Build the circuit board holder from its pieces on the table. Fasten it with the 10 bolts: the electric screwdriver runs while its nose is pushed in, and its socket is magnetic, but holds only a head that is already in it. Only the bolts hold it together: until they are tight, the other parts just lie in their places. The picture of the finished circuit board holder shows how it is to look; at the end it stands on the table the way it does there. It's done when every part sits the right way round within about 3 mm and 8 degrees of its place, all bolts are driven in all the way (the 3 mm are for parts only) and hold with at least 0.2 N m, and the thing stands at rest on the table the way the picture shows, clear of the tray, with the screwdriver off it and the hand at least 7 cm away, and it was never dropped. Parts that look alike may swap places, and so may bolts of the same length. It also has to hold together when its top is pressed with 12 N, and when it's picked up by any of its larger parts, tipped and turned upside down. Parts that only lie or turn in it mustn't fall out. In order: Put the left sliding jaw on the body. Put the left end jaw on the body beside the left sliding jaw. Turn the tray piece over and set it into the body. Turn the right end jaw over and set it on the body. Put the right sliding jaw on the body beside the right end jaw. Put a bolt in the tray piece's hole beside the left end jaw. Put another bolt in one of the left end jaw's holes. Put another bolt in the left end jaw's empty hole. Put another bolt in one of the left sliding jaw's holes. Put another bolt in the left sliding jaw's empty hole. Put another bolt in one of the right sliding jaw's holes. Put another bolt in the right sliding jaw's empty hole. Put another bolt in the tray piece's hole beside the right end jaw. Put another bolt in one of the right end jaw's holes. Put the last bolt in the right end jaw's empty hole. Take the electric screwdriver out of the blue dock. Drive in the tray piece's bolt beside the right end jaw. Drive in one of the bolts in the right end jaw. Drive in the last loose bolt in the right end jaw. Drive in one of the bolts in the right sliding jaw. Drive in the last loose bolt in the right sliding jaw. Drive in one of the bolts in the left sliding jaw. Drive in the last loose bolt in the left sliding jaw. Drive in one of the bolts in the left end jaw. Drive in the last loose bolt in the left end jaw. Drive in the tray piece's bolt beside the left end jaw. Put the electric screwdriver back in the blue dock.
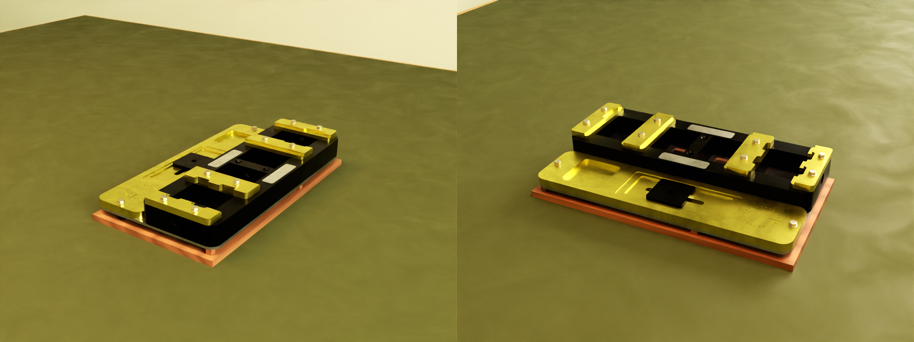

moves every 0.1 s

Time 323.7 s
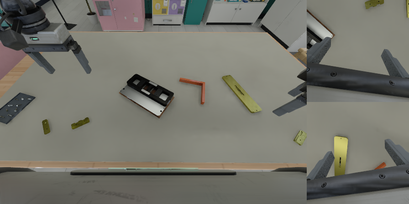C556 R605576298499600499421499438110e631524231 L432564319500600499400500498110e383504266 E500557

hold
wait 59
R500500500500500500476
R506503498
R515506494
R526511489
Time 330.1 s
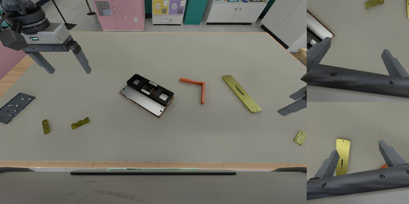C556 R609578297499600499421499438086e631523229 L432564318500600499400500498110e383504266 E500557

R535516486
R540519485
R541519485
R541518485
R541519484
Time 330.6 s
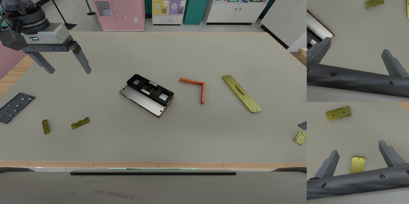C556 R631588289499600499421499438086e629519219 L432564319500600499400500498110e383504266 E500557

R540519484501501499500e497499490
R539517484
R532513487
R523510490
R513506494
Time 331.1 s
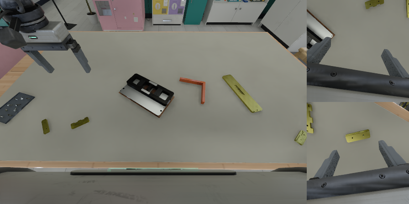C556 R647595282500600500421500439086e628518216 L432563319500600499400500498110e383504266 E500557

hold
hold
hold
R500500500
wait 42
R500501500
R499508499
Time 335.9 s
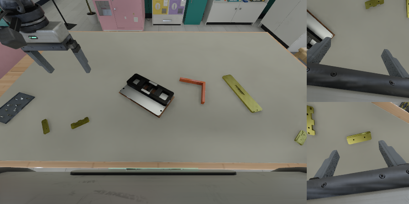C556 R648596282500600500421500439086e628518216 L432563319500600499400500498110e383504266 E500557

R499518499
R499525499
R499527499
R499524500
R499518500
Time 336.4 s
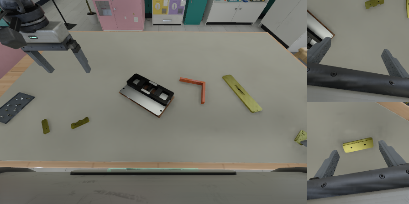C556 R647608282500600500421500439086e629519220 L432563318500600499400500498110e383504266 E500557

R499514500
R500513500
R500510500
hold
R500500501500499500500
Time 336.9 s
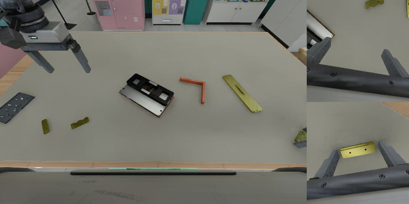C556 R647613282500600500421500439086e630520222 L432563319500600499400500498110e383504266 E500557

hold
hold
hold
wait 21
R500500500500500500472 L500500500500500500476
L494504496500492500500
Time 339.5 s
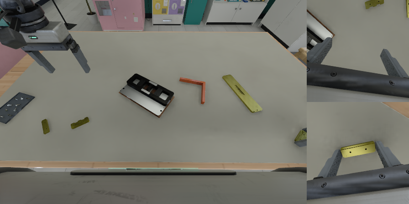C556 R647613282500600500421500439069e630520222 L432563318500600499400500497090e383504266 E500557

L485510491500480500500
L476516484500468500500
L470521480500458500500
L467524478500453500500e480534466
L465524478500452501500
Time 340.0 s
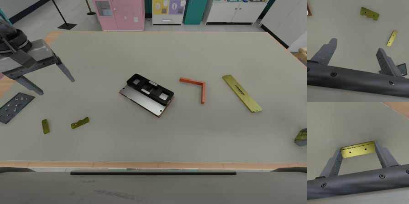C556 R647613282500600500421500438069e630521223 L417574309501600500425500433086e375515253 E500557

R500493500e499501495 L464525478500451501500
R500482499 L463525477500451501500
R496471500 L463525478500452500500
R491465503 L464525478500452500500e499521461
R479470509e498498493 L465525479500452500500
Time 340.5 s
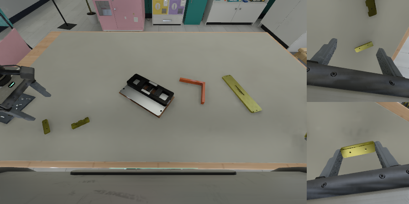C556 R645601283500600500421500439069e628519218 L398588297501600500507500400086e371532231 E500557

R465481516500498500500 L466524480500453501500e504515466
R455490519500497500500e502506507 L471520482500460501500
R451494519500497501500 L479513488500470501500e503505481
R451497518500497501500 L488509493500482500500
R451497518500498500500 L495502498500493500500
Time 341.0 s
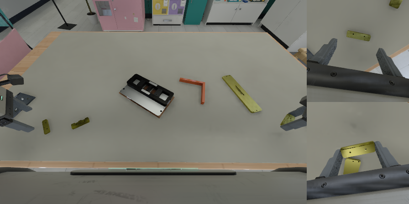C556 R620596292500600500424500435069e629520222 L386596289500600500559500419086e373538219 E500557

R451499518499498500500
R454498519500497500500
R455498520500497501500
R454498520500497501500
R454498521
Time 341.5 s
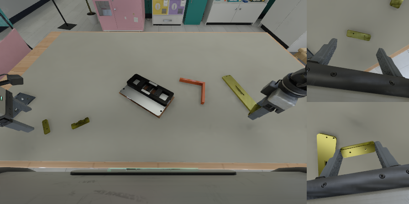C556 R595595302500600500428500431069e631527238 L386596289500600500559500419086e373538218 E500557

R453498522500498500500
R452499521500497500500e491516547
R452499520500497500500
R452498519500497500500 L500501500
R451498519e479513548
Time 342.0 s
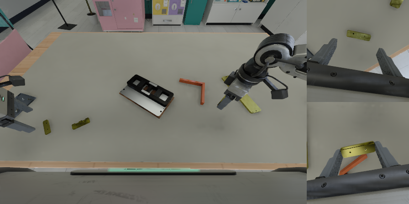C556 R568595312500600499431500428069e625538264 L386597289500600500559500419086e373538219 E500557

R451498520501498501500
R452498520501497501500
R452498519500497500500
R453498518500497500500
R453498517
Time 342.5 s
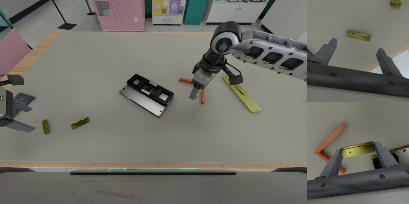C556 R543593322500600500434500425069e608542287 L386596289500600500559500419086e373538218 E500557

R453498517501498501500
R453499518501497500500
R453499518500497500500
R453499519500497500500
R453498519
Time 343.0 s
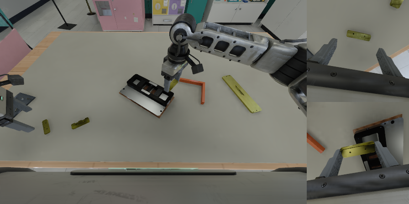C556 R520592331500600499438500422069e585544302 L386596289500600500559500419086e373538218 E500557

R452497519501498501500
R451497519501497501500
R452497520501497500500
R453499520501497500500
R458504518501497501500
